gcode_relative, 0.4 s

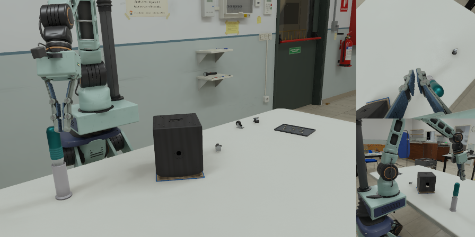R 482 -254 998, 29 -18 -94, -53 -85 0, 8. Base. Camera 1261 -439 1216, -79 55 -28, 58 81 -5

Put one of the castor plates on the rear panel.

G91 G1 X0.0 Y0.0 Z0.0 A0.0 B0.0 C0.0 S9.0
M100 (base) -0.2 -42.4 -0.1
